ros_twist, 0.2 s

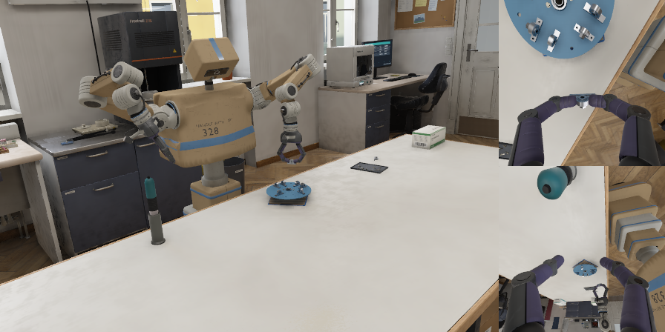R 350 -400 275, 10 43 -90, -97 25 1, 56, tips 0 -36 146, 0 36 146. L 339 182 102, 0 0 -100, -90 -44 0, 14, tips 0 16 130, 0 -14 130. Base. Camera 1535 -1000 643, -75 59 -31, 64 77 -7

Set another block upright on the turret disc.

right_twist: {linear: {x: 0.000, y: 0.000, z: 0.000}, angular: {x: 0.00, y: 0.00, z: 0.00}}
right_gripper: {position: 0.056}
right_thumb: {thumb_x: 0.000, thumb_y: 0.000, thumb_z: 0.000}
right_index: {index_x: 0.000, index_y: 0.000, index_z: 0.000}
left_twist: {linear: {x: 0.000, y: 0.000, z: 0.000}, angular: {x: 0.00, y: 0.00, z: 0.00}}
left_gripper: {position: 0.000}
left_thumb: {thumb_x: 0.000, thumb_y: 0.000, thumb_z: 0.000}
left_index: {index_x: 0.000, index_y: 0.000, index_z: 0.000}
cmd_vel: {linear: {x: 0.000, y: -0.255}, angular: {z: 0.00}}
